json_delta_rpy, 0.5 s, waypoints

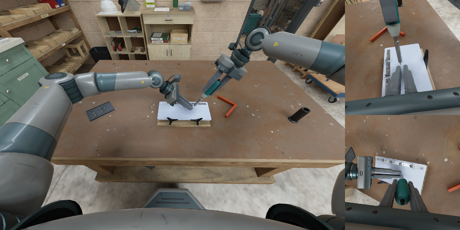R 606 -173 178, -1 46 -89, 1 -89 -46, 32. L 602 -93 66, 1 -71 -71, -100 -1 0, 9. Base. Camera 134 0 556, 64 1 -77, 2 -100 0

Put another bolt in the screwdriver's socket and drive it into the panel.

{"right": {"position": {"x": 43.2, "y": 13.7, "z": 19.6}, "rotation": {"roll": -26.3, "pitch": 0.1, "yaw": 0.2}, "grip": 0.00}, "left": {"position": {"x": -1.4, "y": 108.7, "z": 22.9}, "rotation": {"roll": 10.1, "pitch": 7.5, "yaw": 4.9}, "grip": 0.08}, "base": {"forward": 0.0, "left": 0.4, "turn_left": 0.0}}
